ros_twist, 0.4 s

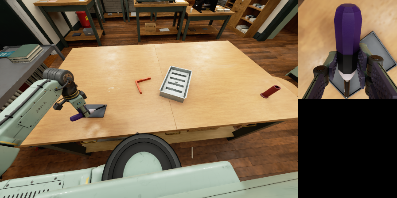R 551 319 831, -8 9 -99, 73 68 0, 30. Base. Head -8 54. Camera 228 -10 1341, 58 -8 -81, -14 -99 0

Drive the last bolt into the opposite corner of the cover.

twist: {linear: {x: -0.039, y: 0.043, z: 0.023}, angular: {x: 0.00, y: 0.00, z: 0.00}}
gripper: {position: 0.000}
cmd_vel: {linear: {x: 0.000, y: 0.000}, angular: {z: 0.000}}
head: {pan: 0.00, tilt: 0.00}
